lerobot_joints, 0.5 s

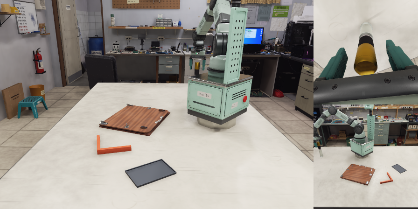R joints 52 50 18 86 -19 48 38, 421 -391 172, -1 0 -100, 90 43 -1, 80. Camera -596 1012 487, 67 -66 -33, -70 -72 1
{"j1.pos": 51.6, "j2.pos": 49.8, "j3.pos": 17.6, "j4.pos": 85.8, "j5.pos": -18.6, "j6.pos": 47.6, "j7.pos": 37.5, "grip.pos": 86}

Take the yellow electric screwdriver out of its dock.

{"j1.pos": 51.2, "j2.pos": 51.3, "j3.pos": 16.9, "j4.pos": 86.2, "j5.pos": -19.0, "j6.pos": 45.5, "j7.pos": 37.9, "grip.pos": 86}
